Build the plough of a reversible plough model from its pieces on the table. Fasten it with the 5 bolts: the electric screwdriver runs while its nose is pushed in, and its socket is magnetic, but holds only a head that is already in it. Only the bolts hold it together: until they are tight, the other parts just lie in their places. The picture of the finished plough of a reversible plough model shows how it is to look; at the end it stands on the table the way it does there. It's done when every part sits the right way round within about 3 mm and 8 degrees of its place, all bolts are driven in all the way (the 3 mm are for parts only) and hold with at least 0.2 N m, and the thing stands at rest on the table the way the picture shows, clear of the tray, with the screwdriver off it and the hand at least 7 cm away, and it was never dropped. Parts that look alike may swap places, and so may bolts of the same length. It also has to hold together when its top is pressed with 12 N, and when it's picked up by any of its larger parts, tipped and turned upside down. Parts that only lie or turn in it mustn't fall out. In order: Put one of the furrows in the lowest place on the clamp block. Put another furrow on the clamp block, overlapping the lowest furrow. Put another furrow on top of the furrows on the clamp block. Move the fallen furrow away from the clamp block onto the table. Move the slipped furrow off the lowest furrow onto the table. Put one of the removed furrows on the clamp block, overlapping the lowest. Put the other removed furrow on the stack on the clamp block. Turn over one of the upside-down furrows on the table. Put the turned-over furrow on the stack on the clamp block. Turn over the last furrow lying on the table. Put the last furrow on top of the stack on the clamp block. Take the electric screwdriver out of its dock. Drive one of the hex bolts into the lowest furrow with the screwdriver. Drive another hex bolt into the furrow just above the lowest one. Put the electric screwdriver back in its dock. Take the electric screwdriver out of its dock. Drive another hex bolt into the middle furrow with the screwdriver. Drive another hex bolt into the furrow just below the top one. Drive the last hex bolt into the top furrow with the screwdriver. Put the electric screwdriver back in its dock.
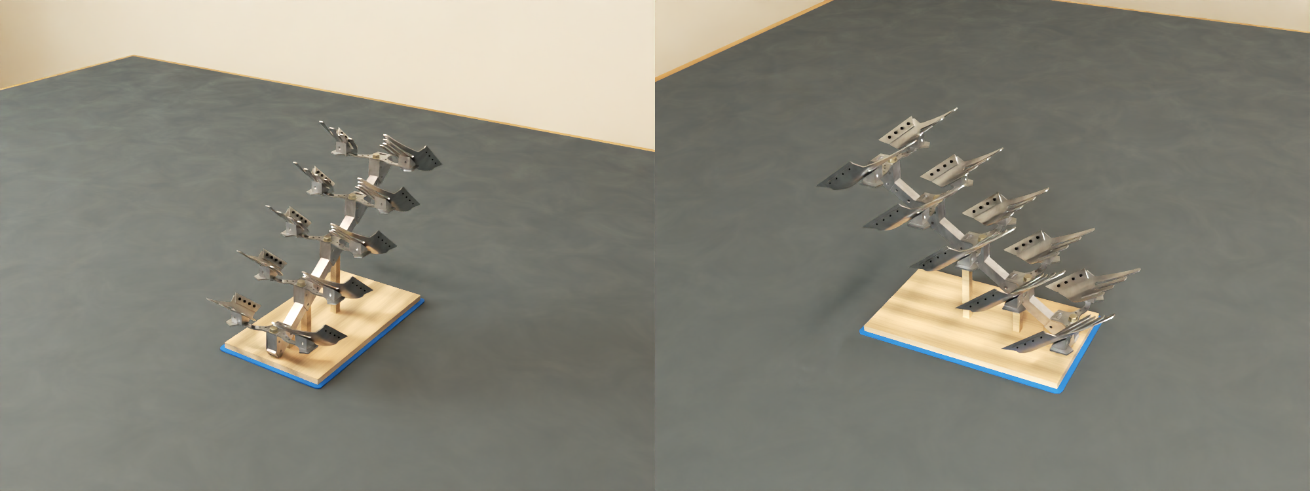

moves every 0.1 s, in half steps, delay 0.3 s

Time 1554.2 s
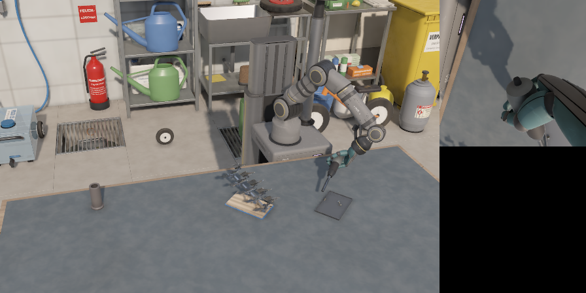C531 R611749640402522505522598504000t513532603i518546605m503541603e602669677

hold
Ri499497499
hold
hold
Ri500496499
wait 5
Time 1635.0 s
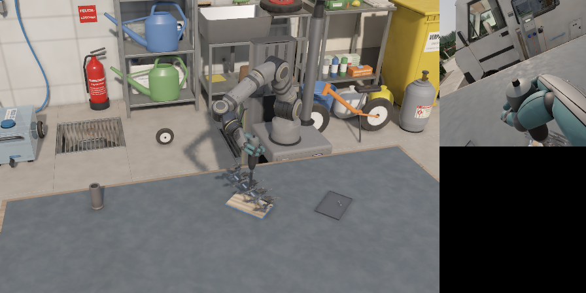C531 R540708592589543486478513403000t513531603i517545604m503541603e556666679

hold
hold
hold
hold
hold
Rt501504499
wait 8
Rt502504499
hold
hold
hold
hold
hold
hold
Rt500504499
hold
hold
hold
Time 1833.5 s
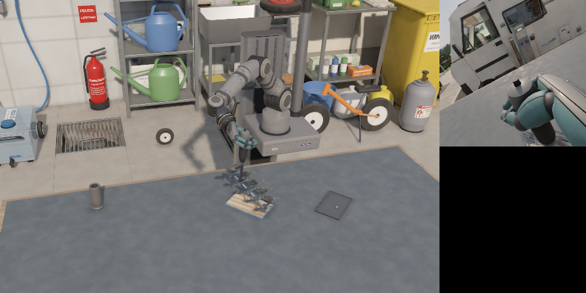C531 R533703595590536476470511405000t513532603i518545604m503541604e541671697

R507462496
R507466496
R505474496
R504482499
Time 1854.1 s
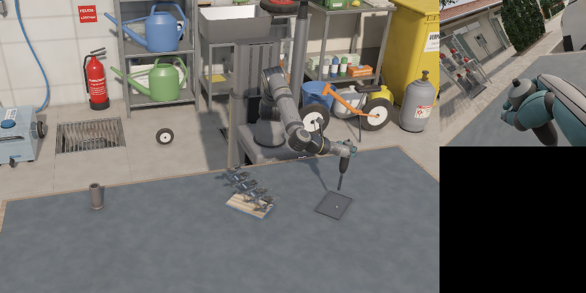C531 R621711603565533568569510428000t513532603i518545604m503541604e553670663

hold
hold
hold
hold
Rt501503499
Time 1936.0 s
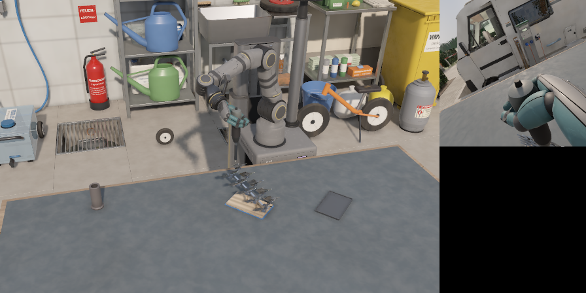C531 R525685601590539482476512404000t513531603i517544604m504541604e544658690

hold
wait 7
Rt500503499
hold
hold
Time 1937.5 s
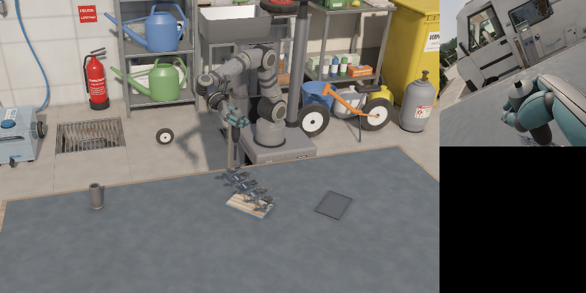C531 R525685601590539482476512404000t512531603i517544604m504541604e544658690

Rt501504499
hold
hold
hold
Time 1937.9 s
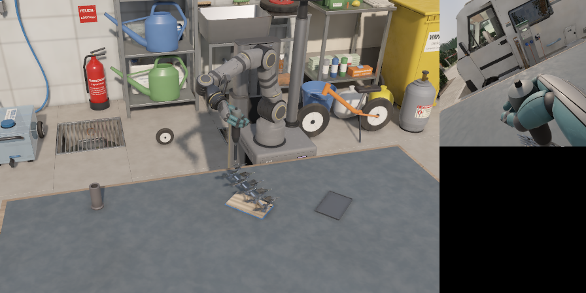C531 R525685601590539482476512404000t512530604i517544604m504541604e544658690

hold
hold
hold
hold
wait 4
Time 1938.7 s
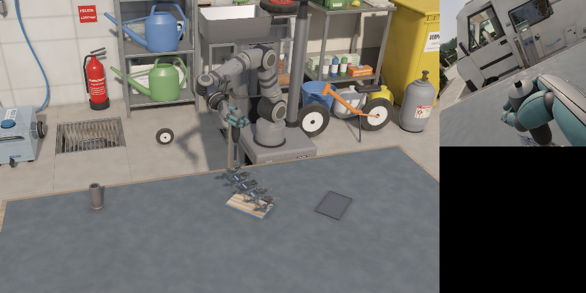C531 R525685601590539482476512404000t512531603i517544604m504541604e544658690

hold
hold
hold
hold
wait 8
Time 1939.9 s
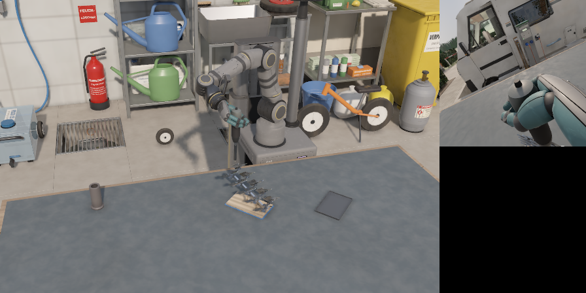C531 R525685601590539482476512404000t512531603i517544604m504541604e544658690

hold
hold
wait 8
Rt502504499
hold
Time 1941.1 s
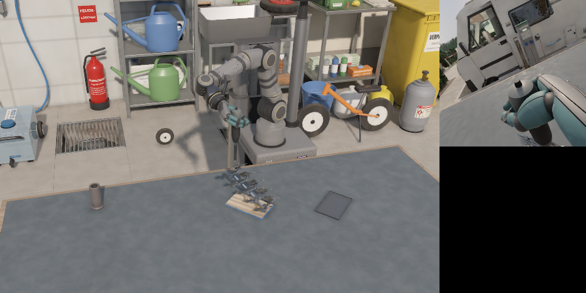C531 R525685601590539482476512404000t512531603i517544604m504541604e544658690

hold
hold
Rt500503499
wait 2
Rt501503500
hold
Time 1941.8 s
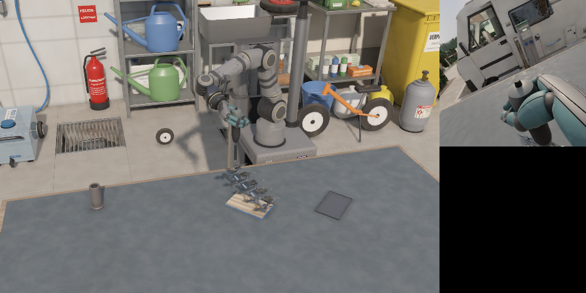C531 R525685601590539482476512404000t513531603i517544604m504541604e544658690

hold
Rt501504499
hold
hold
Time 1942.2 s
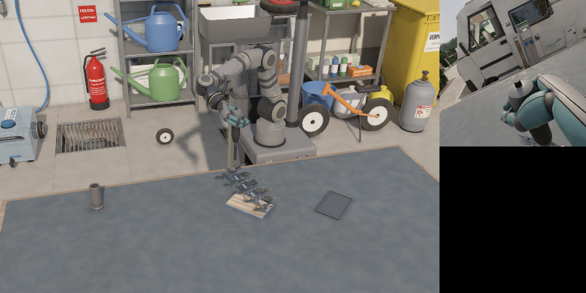C531 R525685601590539482476512404000t512531603i517544604m504541604e544658690

hold
hold
hold
hold
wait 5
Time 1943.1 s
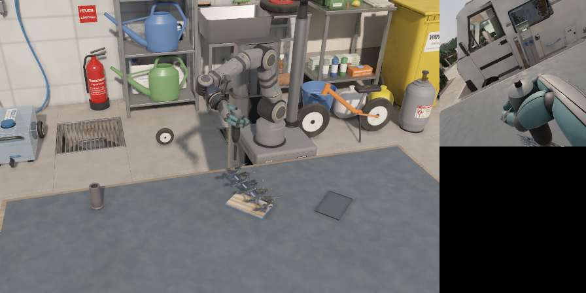C531 R525685601590539482476512404000t512531603i517544604m504541604e544658690

hold
hold
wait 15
R500502500
R499512498498500501500
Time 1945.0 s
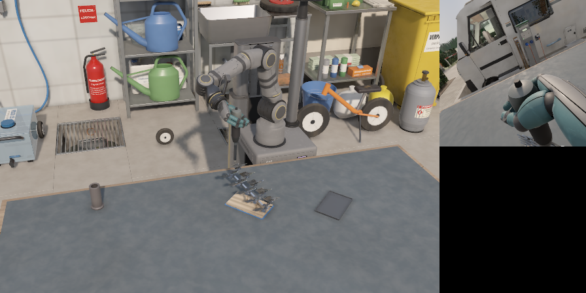C531 R525685601590539482476512404000t512531603i517544604m504541604e544658690

R498524499496500501500
R498538501
R498542501496500501500
R500540500
R499530498
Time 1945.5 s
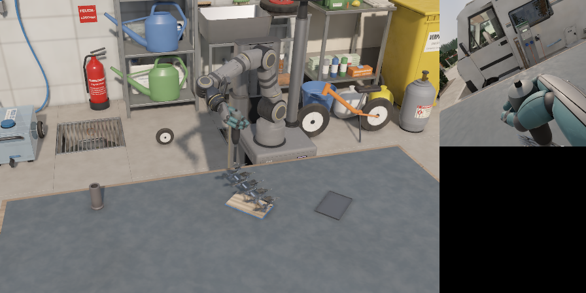C531 R525687600590538481476511404000t512531603i517544604m504541604e544659690

R499522498
R500512500
R500506500
hold
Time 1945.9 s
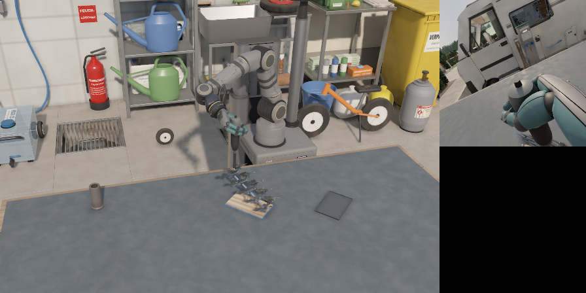C531 R525693601590538481476509403000t512531603i517544604m504541604e543659689

hold
hold
hold
hold
hold
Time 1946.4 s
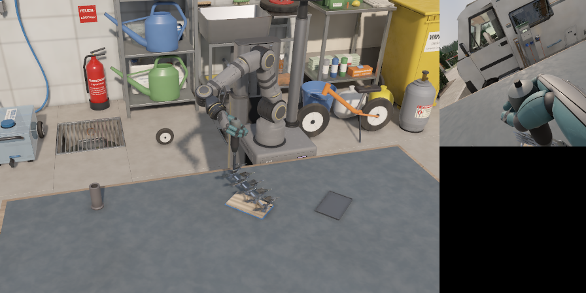C531 R525695601590538481476509403000t512531603i517544604m504541604e543659689

hold
hold
hold
hold
hold
hold
hold
hold
hold
hold
Ri500497499
hold
hold
hold
hold
hold
hold
hold
hold
hold
hold
hold
hold
hold
hold
hold
Rt501504499
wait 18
R500500500
R502502499
hold
R502504499
R502504499
R502504499
R502504499
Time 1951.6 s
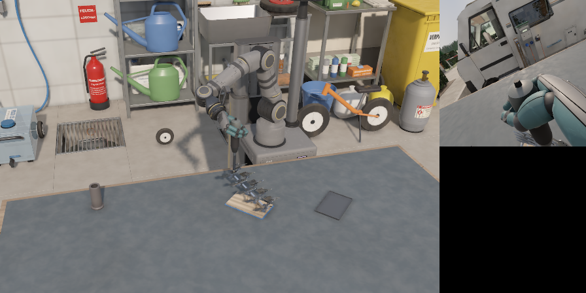C531 R525695601590538481476509403000t512531603i517544604m504541604e543659689

R500506500
R500506500
hold
R500504500
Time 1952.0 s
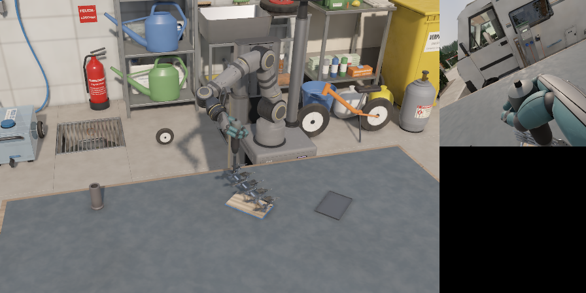C531 R525696601590538481476509403000t512531603i517544604m504541604e543659689

hold
hold
hold
hold
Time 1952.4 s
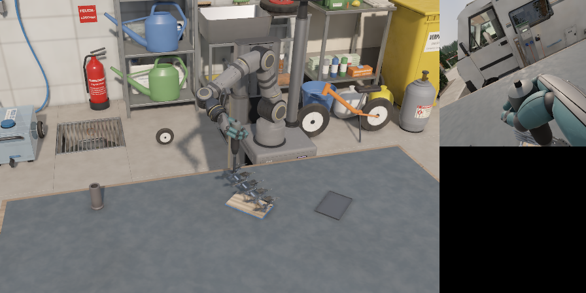C531 R525697601590538481476509403000t512531603i517544604m504541604e543659689

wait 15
Rt501505499
Rt502513496i500492497m500497499
R499502498t503522490i499486493m500494497
R499504498i499486493
Rt502519491
R499504498t502517492
hold
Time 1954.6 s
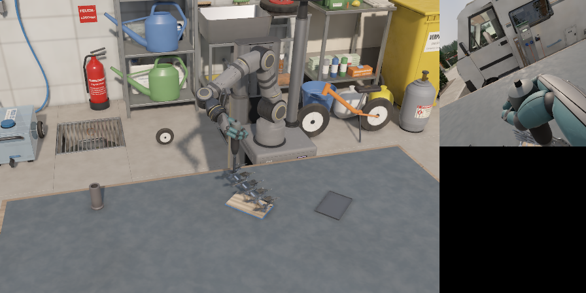C531 R525697601590538481476509403000t513535602i519542603m504539603e543659689

R500504500
R502504499
hold
R499504498
R499504498m500496497
hold
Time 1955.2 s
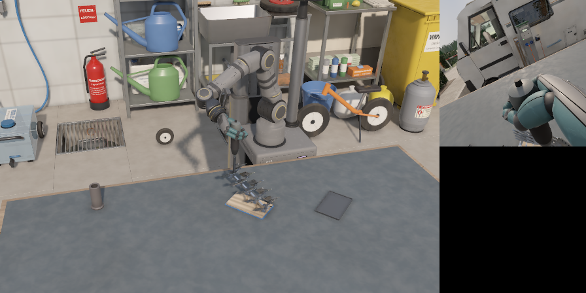C531 R525697601590539481476509403000t513535602i517542602m504538603e543659689

R499506498
hold
R499504498
hold
R499504498
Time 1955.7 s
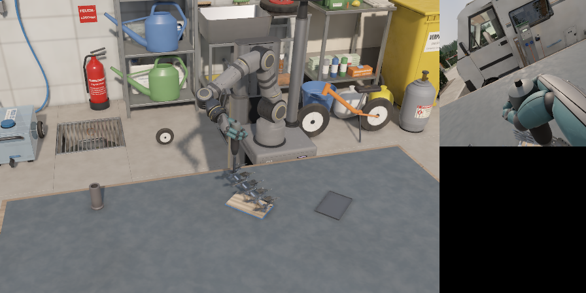C531 R525698601590539481476509403000t513535602i517542602m504538602e543659689

Rt502517492
hold
hold
hold
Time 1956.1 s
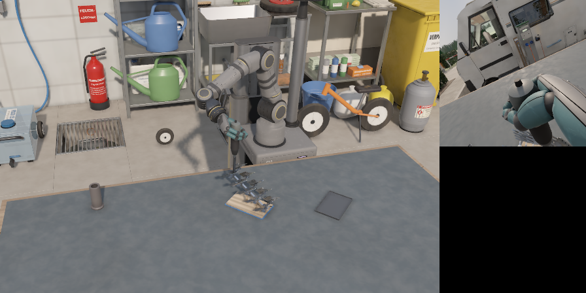C531 R525698601590539481476509403000t513535602i517542602m504538602e543659689

R501506498t501517493
hold
hold
hold
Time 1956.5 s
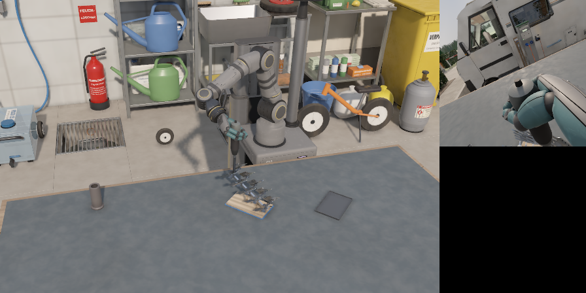C531 R525698601590539481476509403000t513535602i517542602m504538602e543659689

hold
hold
hold
hold
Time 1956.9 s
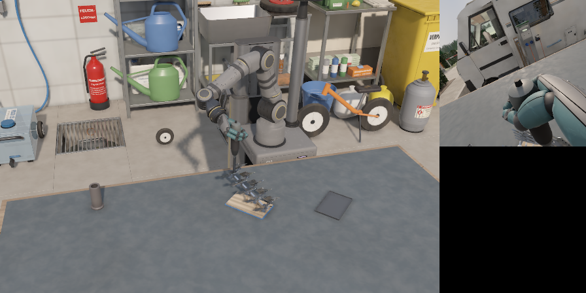C531 R525698601590539481476509403000t513535602i517542602m504538602e543659689

hold
Ri499489495
hold
Ri498490496
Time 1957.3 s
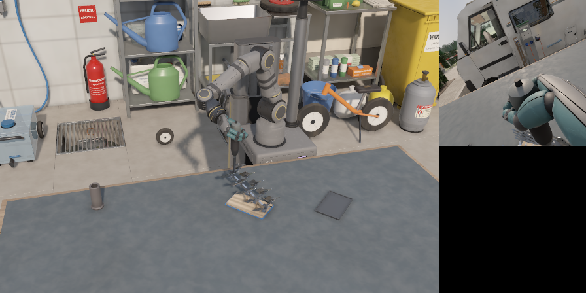C531 R525698601590539481476509403000t513535602i517542602m504538602e543659689

Ri495494497
R499502498i495493497e509500487
Rt502520490i497488494m501495497
R499504498t503526485i498481489m501493495
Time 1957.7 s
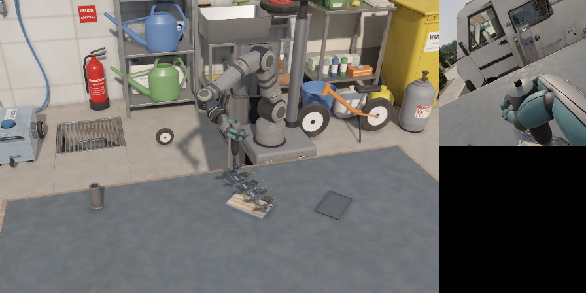C531 R525698601590539481475509404000t513535602i521541603m504538602e543659689

R500506500t504527485m501492495
hold
Rt504525486
Rm500494496
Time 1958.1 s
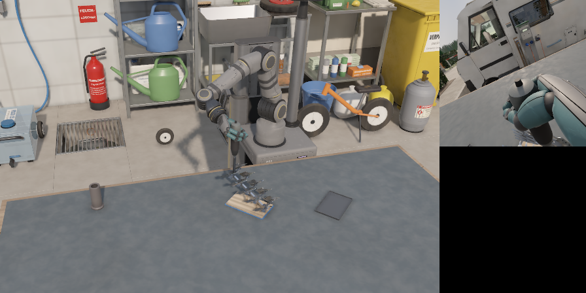C531 R525698601590539481476509403000t512537601i518542602m503537601e544659687

hold
R499506498
hold
hold
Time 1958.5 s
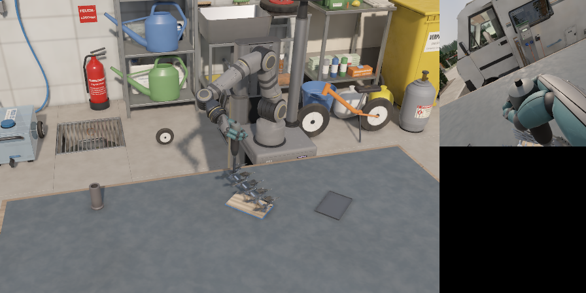C531 R525699601590539481476509403000t513536601i518541602m504536601e544659687

R499504498
hold
Rm500495497
R499506498
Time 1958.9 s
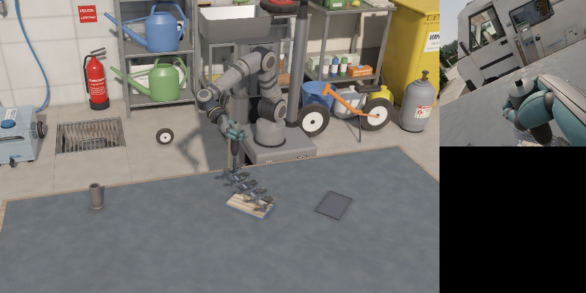C531 R525699601590539481476509403000t513536601i518542602m504536601e544659687

hold
hold
hold
hold
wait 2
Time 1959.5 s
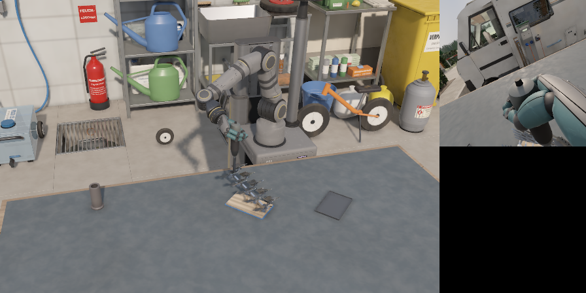C531 R525699601590539481476509403000t513536601i518542603m504536601e544659687

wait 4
Rt503522488i498484491
R499504498t502515494i498488495m500498499
R501502498t501510497i499492497m500499500
Rt500506499i499494498m500501501
Rt499505499i498495498
Rt499504499i498496498m500501500
R499502498t499503500i499496499
R500492500i499497499m500501501
R500482500t499502500m500502501
R500482500
hold
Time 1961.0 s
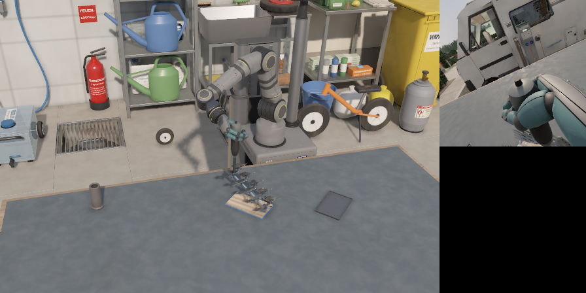C531 R525699601590539481476509403000t513533603i518544603m504538602e544659687

Rt501503499i500497499m500501501
hold
Rm500501501
hold
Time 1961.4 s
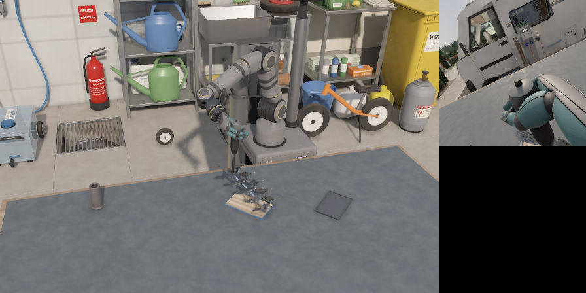C531 R525697601590538481476509403000t512532603i517544604m504540603e544659688

hold
hold
hold
hold
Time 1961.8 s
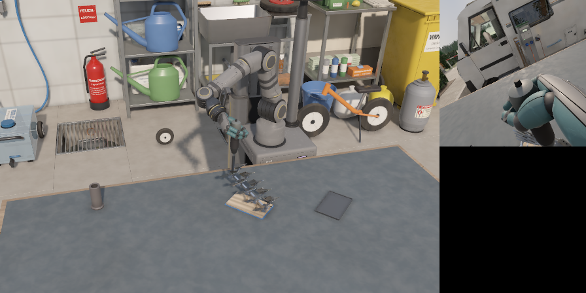C531 R525696601590538481476509403000t512532603i517544604m504541604e544659688

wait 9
Rt501503500
hold
hold
hold
hold
Rt502504499
hold
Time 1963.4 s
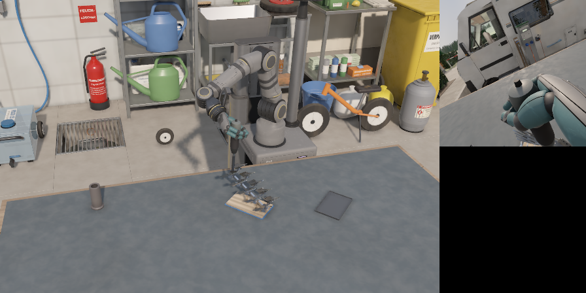C531 R525696601590538481476509403000t512531604i517545604m504541604e544659688

hold
hold
Rt500503499
hold
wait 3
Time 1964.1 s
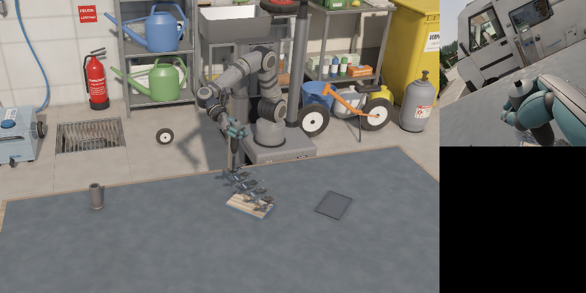C531 R525696601590538481476509403000t513531603i517545604m504541604e544659688

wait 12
Rt501503499
hold
hold
hold
hold
hold
hold
Rt501502500
hold
hold
hold
Rt501504499
hold
hold
R502494499
R502488499t501503500
R503474497
R505460495
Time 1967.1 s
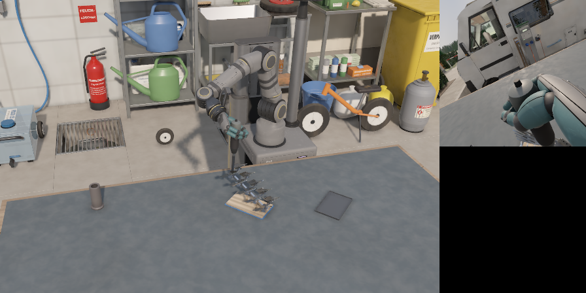C531 R525696601590538481476509403000t513532603i517545604m504541604e544659688

R507446494
R507438494t501504499
R507444494
R505456495
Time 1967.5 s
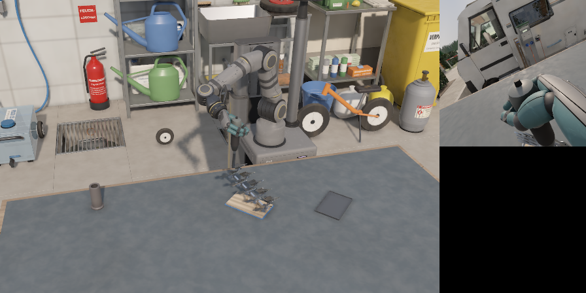C531 R526692600590538481476509403000t512531604i517545604m504541604e545659688

R503472495
R501484498
hold
hold
